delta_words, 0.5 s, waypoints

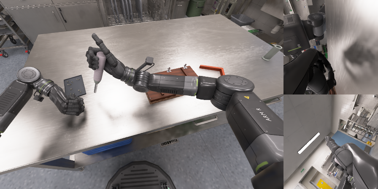R -177 233 296, -72 -42 -55, -48 -27 83, 0, tips 66 95 79, 22 45 79, 5 43 77, -11 39 74, -29 47 76. L -248 462 262, 78 57 25, -31 1 95, 0, tips 18 -38 106, 19 -51 108, 7 -43 71, -10 -40 63, -21 -39 57. Base. Camera 490, 1 81 58, 100 -1 0

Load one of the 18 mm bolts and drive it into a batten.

R right 0 tipaway 0t497501500i500499494m500500494r500500495l500500498 L right 0t499499500i500503498m500500499r500499499l500500500 B500500500
